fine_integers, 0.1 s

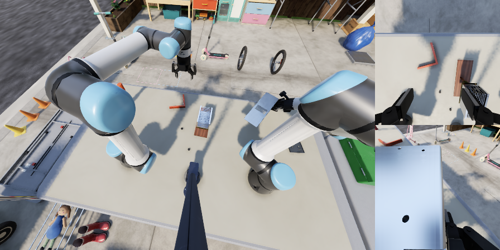R 572 -477 121, 39 58 -71, 84 -54 2, 20. L 541 147 303, -1 0 -100, 0 -100 0, 85. Camera -95 12 846, 48 9 -87, 18 -98 0
57163,-47717,12066,-22991,-12609,-9568,2008,54135,14733,30285,-31405,-6,88,8540

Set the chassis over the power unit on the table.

57216,-47851,12561,-22791,-12163,-9191,0,54136,14749,30293,-31410,-3,86,8540
